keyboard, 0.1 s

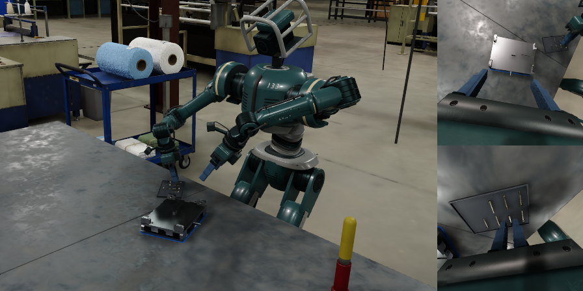R -149 778 1725, 25 97 0, 2 0 100, 12. L -7 585 1362, -51 83 22, 40 0 92, 90. Base. Camera 816, 1 34 94, 100 -3 0

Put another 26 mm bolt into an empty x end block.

R> f2
